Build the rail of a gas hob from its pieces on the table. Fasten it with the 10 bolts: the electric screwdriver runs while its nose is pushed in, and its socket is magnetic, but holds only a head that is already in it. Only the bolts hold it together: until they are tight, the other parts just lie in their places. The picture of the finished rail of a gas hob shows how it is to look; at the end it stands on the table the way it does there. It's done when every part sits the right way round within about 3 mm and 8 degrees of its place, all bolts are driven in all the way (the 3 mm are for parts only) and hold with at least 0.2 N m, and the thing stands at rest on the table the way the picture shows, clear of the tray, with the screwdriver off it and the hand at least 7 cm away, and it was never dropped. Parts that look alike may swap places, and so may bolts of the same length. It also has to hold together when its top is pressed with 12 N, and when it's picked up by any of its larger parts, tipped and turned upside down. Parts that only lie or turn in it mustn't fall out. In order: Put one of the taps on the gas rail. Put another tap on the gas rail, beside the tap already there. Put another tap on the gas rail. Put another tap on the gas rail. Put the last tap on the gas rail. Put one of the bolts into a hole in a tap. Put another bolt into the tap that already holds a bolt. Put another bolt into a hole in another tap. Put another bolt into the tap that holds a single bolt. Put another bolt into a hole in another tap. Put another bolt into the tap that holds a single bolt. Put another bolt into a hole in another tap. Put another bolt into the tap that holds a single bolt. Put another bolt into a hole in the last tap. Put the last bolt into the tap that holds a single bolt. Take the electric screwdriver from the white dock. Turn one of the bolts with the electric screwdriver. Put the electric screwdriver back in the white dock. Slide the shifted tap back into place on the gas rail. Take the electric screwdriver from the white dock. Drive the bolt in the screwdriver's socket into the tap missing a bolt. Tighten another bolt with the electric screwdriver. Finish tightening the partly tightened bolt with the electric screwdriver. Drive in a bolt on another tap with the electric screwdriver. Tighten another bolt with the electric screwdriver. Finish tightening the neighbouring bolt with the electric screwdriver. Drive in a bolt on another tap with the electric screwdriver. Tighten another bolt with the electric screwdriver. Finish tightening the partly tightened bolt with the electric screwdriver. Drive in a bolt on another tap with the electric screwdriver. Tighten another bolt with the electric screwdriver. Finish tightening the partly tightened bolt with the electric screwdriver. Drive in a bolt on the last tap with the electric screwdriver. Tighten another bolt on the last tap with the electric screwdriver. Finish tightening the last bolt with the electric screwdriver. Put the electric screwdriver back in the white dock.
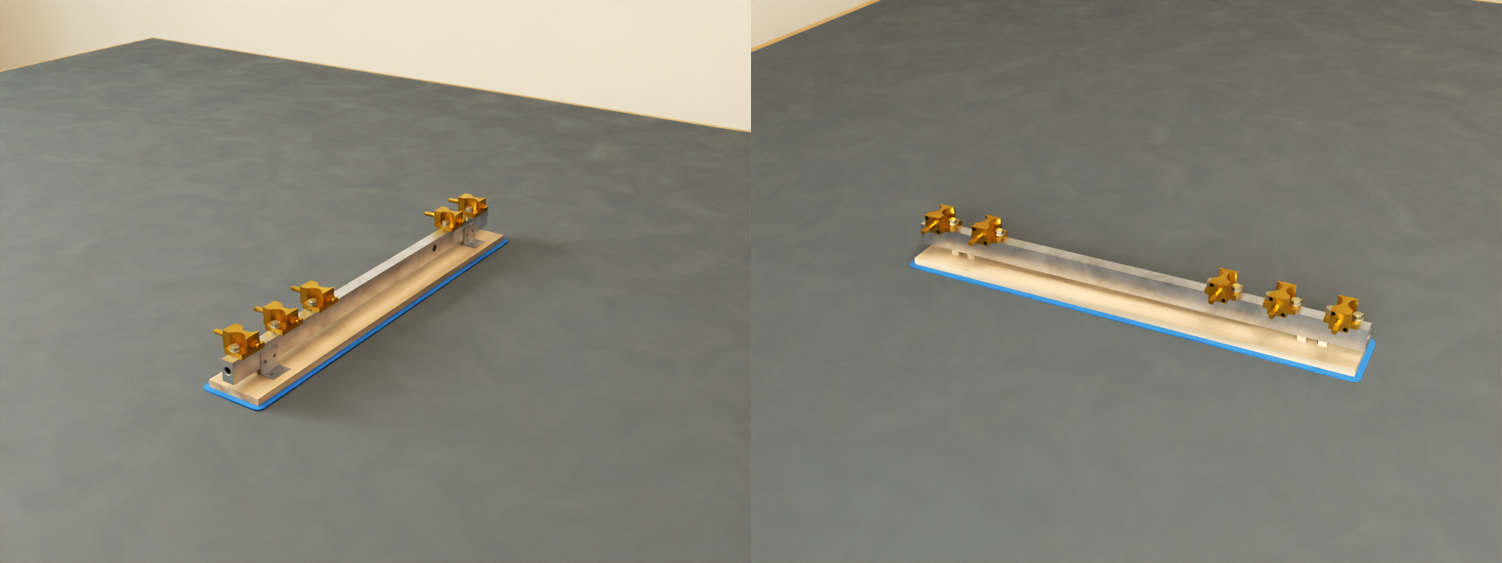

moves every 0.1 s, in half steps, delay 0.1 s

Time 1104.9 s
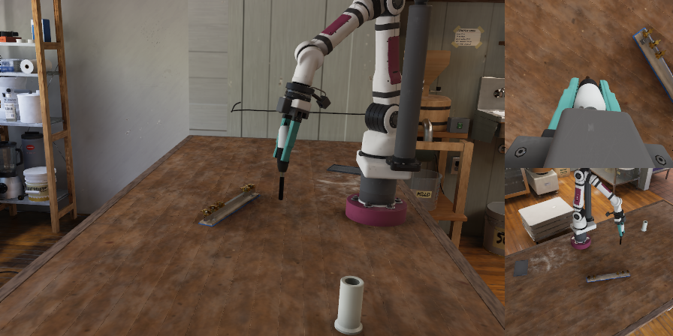C515 R519567529475596488461502592030

R474508615503530500500
R474508615503530500500
R474506615504528501500
R474506612506528500500
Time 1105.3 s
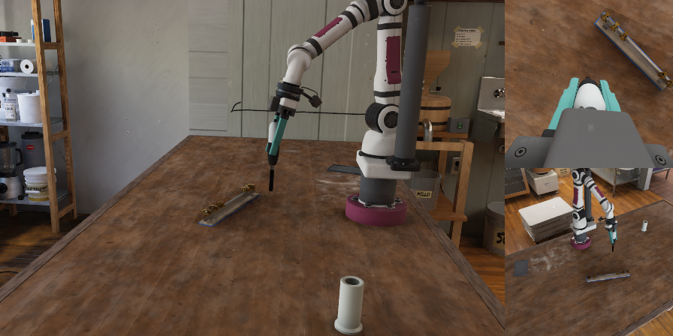C515 R514569553474596493481502598030

R472506612504528499500
R470508611503528500500
R472510609504528501500
R473510608504528501500
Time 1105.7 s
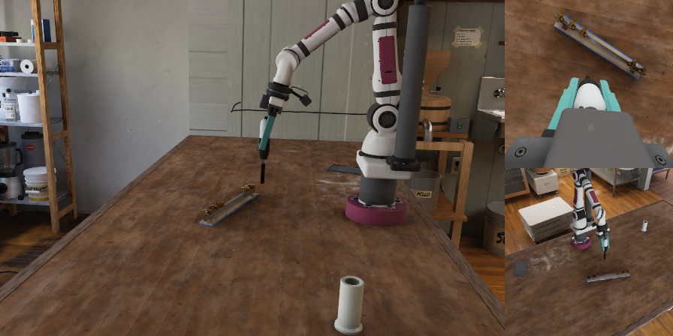C515 R509571575473596499500501600030

R473510611503526500500
R474510609503524500500
R474510601503520500500
R477510587503516500500
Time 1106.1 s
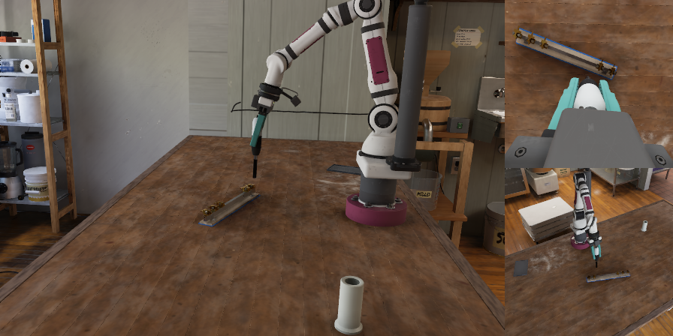C515 R504573597474596504518501598030

R480512572503512500500
R485512555
R491512538
R495510523501502501500
